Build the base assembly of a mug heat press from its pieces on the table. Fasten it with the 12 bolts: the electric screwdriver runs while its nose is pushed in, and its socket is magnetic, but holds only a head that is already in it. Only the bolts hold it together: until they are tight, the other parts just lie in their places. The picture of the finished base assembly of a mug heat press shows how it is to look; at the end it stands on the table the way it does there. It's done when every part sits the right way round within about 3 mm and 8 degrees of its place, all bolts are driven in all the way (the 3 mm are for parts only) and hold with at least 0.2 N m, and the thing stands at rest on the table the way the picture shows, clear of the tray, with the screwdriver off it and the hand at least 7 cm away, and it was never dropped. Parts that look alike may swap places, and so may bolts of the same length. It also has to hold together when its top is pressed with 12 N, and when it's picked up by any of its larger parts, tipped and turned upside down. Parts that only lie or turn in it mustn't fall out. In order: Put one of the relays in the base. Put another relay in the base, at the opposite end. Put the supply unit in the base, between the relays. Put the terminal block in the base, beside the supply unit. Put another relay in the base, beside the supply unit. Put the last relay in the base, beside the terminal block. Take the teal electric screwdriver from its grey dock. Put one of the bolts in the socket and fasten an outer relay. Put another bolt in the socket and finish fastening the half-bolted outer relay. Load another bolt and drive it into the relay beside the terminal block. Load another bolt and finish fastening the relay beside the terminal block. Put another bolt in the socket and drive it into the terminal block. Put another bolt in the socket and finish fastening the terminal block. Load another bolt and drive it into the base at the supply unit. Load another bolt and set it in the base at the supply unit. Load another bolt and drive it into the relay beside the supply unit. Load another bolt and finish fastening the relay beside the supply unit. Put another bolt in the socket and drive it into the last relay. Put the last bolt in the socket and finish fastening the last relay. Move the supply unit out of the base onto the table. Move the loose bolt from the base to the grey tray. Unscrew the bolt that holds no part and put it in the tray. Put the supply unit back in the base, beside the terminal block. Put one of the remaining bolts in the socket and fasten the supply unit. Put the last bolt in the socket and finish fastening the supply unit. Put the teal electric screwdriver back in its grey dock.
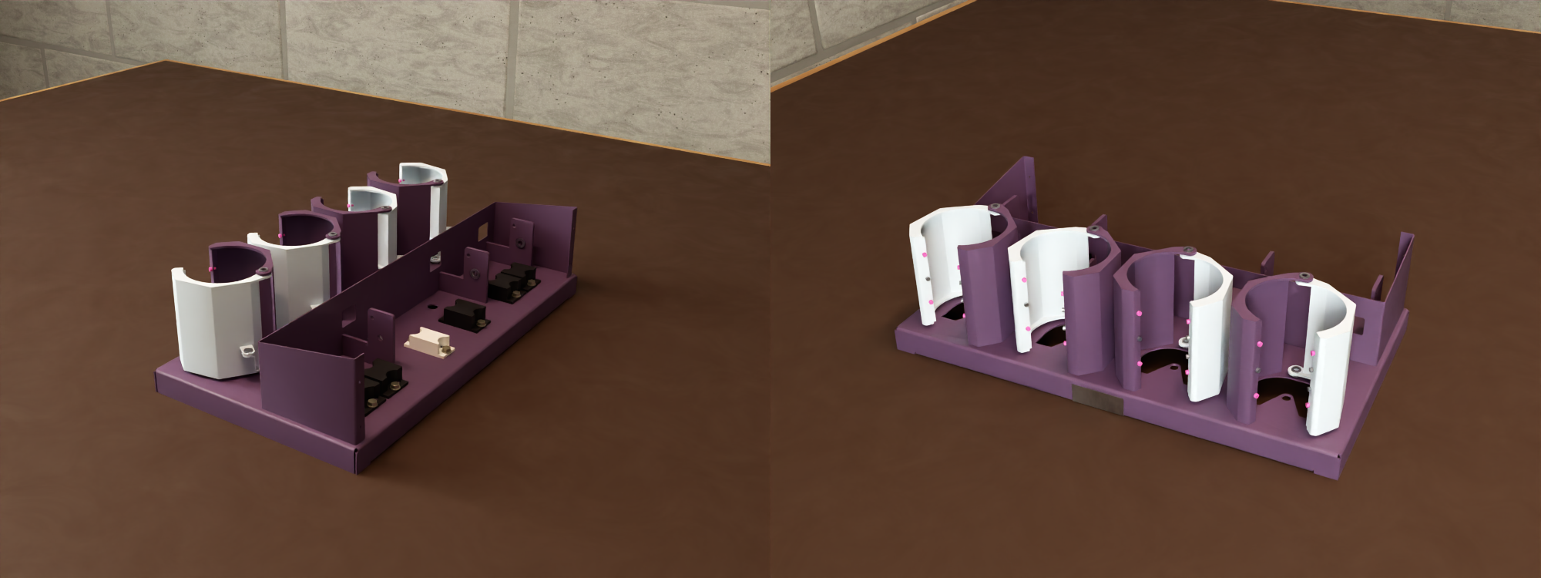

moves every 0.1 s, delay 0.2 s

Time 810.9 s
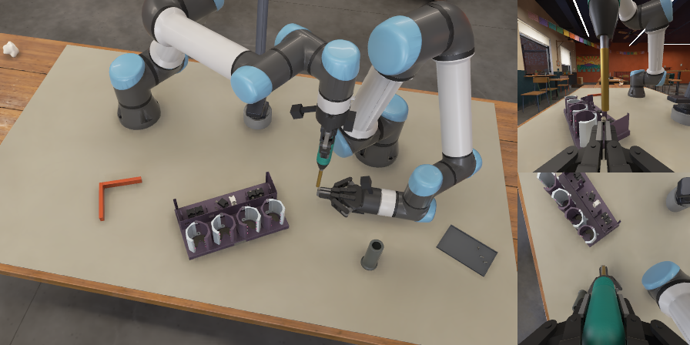C554 R544731435502600501527499596036 L546781435402500519519500598002

hold
hold
hold
hold
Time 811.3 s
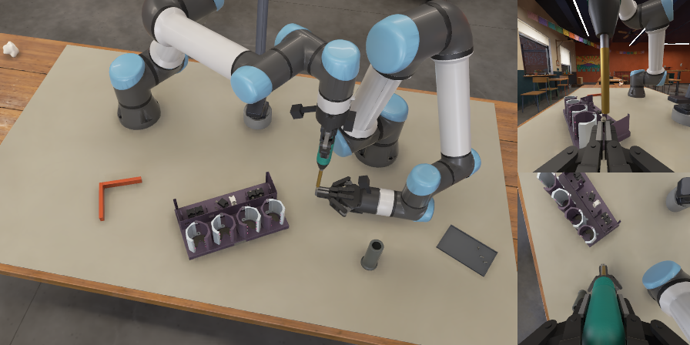C554 R544731435502600501527499596036 L545780435402500519519500598002

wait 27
R499500500
R498502499499500501500
R499503499
R500503500 L500501500
R500502500
